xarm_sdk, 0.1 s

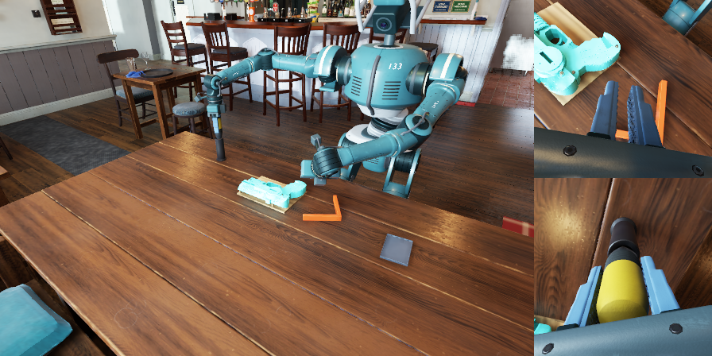R 338 -616 919, 0 0 -100, -86 -50 -1, 37. L 488 -30 932, -61 -47 -64, -57 82 -5, 12. Base. Camera 1279 373 1443, -69 -52 -51, -59 80 -3
right.set_servo_cartesian([338.1, -615.8, 919.3, -179.7, 0.1, -59.8])
right.set_gripper_position(285)
left.set_servo_cartesian([488.2, -30.5, 932.1, -175.2, -50.2, -148.8])
left.set_gripper_position(90)
base.move(0.0, 0.0, 0.0)

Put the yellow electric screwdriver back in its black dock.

right.set_servo_cartesian([338.1, -615.8, 916.3, -179.8, 0.0, -59.8])
right.set_gripper_position(0)
left.set_servo_cartesian([488.1, -30.3, 932.2, -175.2, -50.2, -148.8])
base.move(0.0, -0.1, 0.0)
